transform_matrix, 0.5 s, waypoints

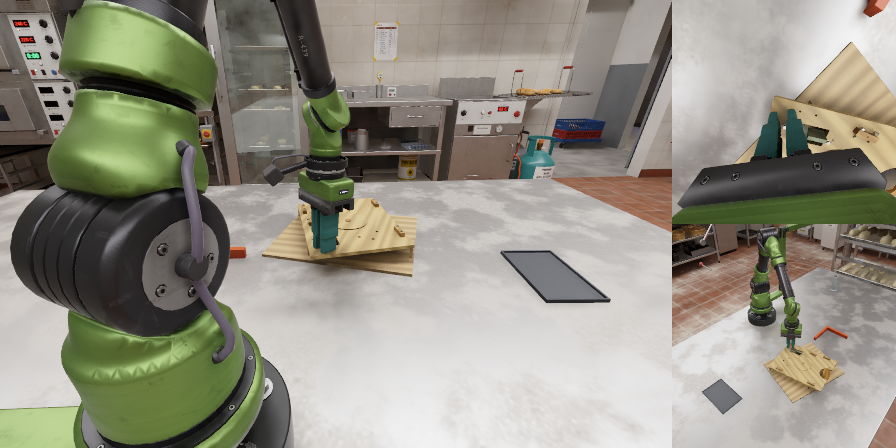R 314 -114 48, -3 4 -100, 82 57 0, 12. Camera -174 -122 314, 90 -2 -43, -3 -100 -1
matrix: -0.573 0.819 -0.031 0.314 0.818 0.573 0.044 -0.114 0.054 0.000 -0.999 0.048; gripper: 0.012

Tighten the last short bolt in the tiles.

matrix: -0.831 0.554 -0.044 0.312 0.553 0.833 0.030 -0.117 0.053 0.001 -0.999 0.048
